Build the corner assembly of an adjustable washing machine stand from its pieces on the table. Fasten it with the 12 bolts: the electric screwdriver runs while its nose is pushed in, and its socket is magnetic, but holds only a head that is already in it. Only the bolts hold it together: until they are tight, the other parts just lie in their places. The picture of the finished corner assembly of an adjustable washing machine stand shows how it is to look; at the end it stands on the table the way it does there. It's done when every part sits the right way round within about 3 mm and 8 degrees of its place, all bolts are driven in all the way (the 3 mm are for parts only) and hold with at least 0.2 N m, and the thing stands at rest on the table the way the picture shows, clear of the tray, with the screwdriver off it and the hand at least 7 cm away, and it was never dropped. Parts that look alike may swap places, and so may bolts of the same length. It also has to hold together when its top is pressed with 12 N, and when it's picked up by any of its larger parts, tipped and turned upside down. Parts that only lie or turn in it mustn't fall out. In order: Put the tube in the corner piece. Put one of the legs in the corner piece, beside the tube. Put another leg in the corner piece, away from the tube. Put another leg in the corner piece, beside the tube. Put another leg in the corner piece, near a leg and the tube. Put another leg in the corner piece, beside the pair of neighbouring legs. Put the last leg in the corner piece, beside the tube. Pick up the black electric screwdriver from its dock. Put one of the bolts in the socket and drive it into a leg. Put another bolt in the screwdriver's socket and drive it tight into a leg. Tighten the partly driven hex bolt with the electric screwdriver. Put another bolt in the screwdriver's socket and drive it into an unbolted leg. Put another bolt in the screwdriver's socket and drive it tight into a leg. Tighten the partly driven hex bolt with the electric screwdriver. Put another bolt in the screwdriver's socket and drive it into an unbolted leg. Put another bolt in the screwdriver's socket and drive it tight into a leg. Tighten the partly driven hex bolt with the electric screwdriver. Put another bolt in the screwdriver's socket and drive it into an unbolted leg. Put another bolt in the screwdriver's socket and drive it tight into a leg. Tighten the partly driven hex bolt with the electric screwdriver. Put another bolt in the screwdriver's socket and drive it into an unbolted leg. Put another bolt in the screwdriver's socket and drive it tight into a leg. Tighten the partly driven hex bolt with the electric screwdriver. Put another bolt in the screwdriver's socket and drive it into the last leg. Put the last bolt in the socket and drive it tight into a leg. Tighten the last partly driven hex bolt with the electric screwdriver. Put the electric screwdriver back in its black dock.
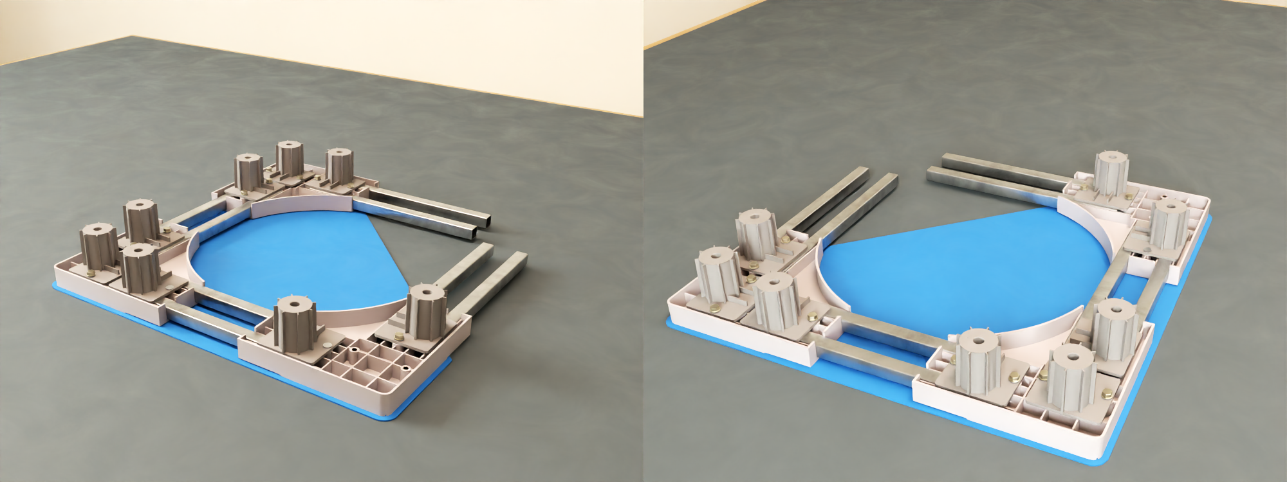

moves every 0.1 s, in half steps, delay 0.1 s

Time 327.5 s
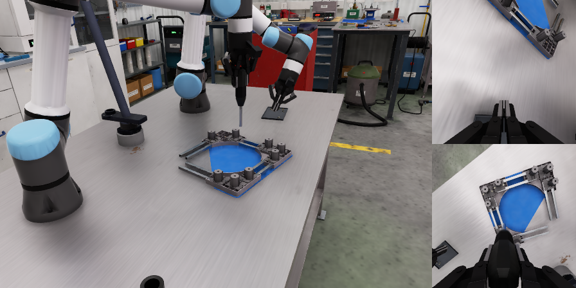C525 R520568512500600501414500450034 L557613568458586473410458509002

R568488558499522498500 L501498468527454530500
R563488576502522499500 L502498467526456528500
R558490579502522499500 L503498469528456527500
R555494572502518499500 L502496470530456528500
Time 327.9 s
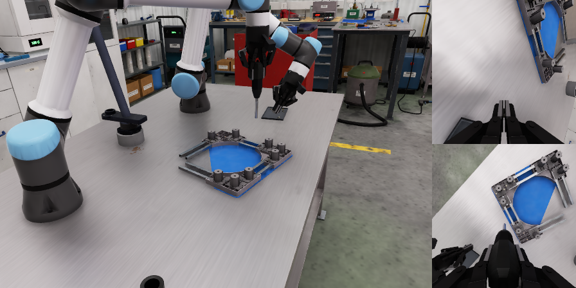C525 R536565528500600500405500468034 L557612560447581474428441463002

R549500552502512499500 L500496471532458529500
R541502533 L500496471533460528500
R531504518 L502498470533460528500
R514502507 L503496469535460527500
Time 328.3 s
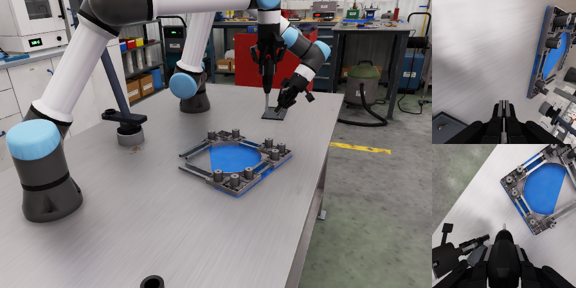C525 R545566536501600501404501473034 L558611554438575476458442430002

L501496468535462527500
L502496470537462526500
L502498470538462528500
L502498470539464527500
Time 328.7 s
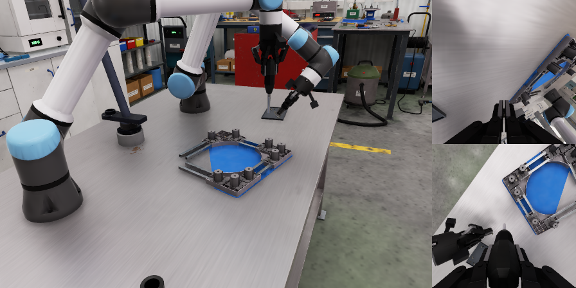C525 R545566536501600501404501473034 L558610548431569476488457410002

L503498472539466527500
L502496470540466528500
L498498472538470525500
L488498479527480516500
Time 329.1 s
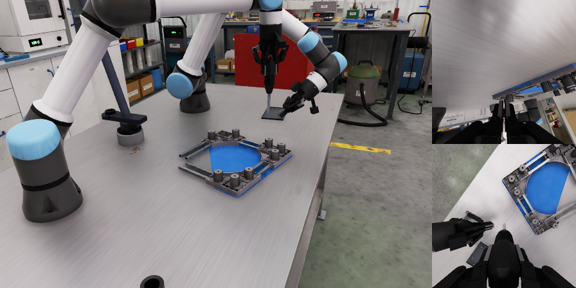C525 R545566536501600501404501473034 L558610541424561477519487403002

L477500484517488511500
L471500486
L473500492501498502500
L486498497
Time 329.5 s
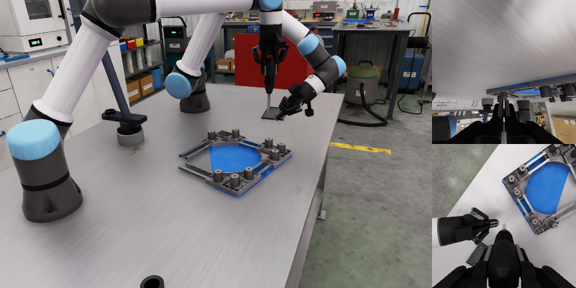C525 R545566536501600501404501473034 L553610538422558478527499404002

hold
hold
L500500500
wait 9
R503498501
R508500502
R518504505
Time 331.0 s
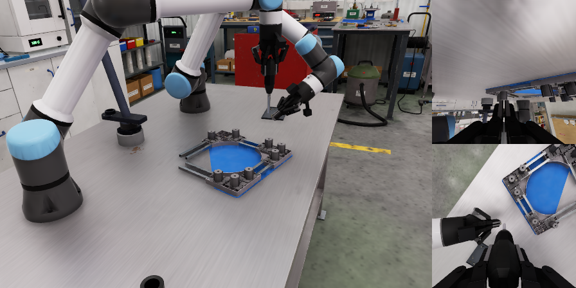C525 R545566536501600501404501473034 L552610538422558477527499404002

R518508505
R509510503
R503504501499480498500 L500498500
R499502498500452500500
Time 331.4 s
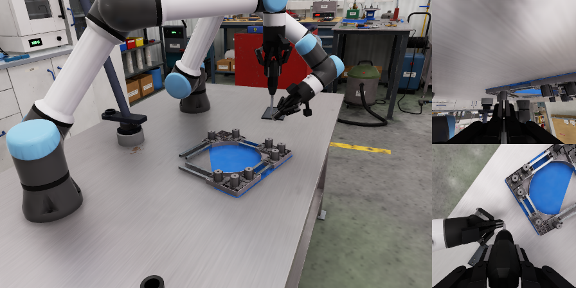C525 R548568537501600501404501471034 L552610538422558478527499404002

R501498497500436500500
R503498498500430500500
R501498502500428500500
R499500503500428500500
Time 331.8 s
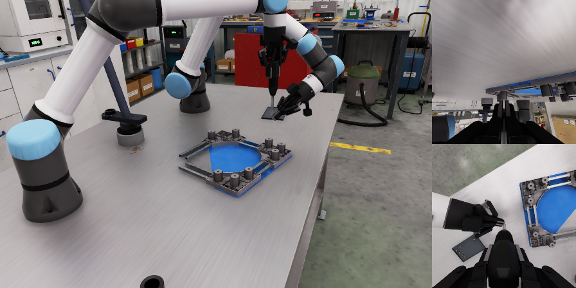C525 R549568537500600501425501434034 L552610538422558477527499404002

R497500502499428498500
R496500498500426500500 L500500500
R499500496500428500500
R504500495501432502500
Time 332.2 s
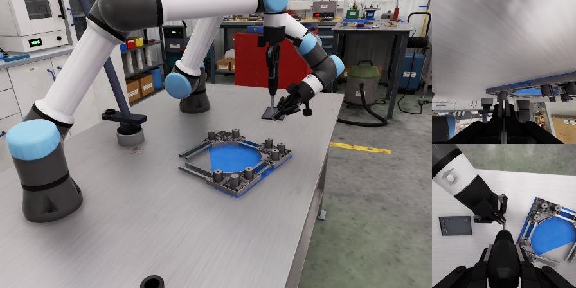C525 R548568537500600501471501404034 L552610538422558478527499404002

R504498499498444501500
R500498507499462498500
R496498505499504498500
R494498499500550500500
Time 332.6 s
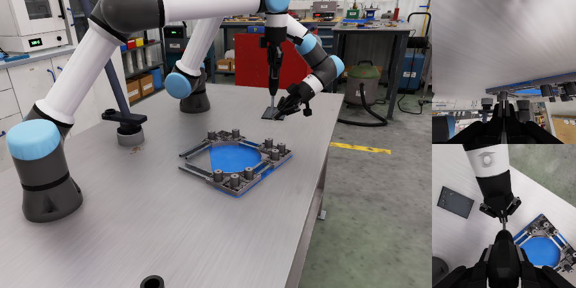C525 R549569537499600501513501401034 L552610538422558478527499404002

R499498496503576501500
R505500497501582502500
R504500499498580501500
R501500504497578499500
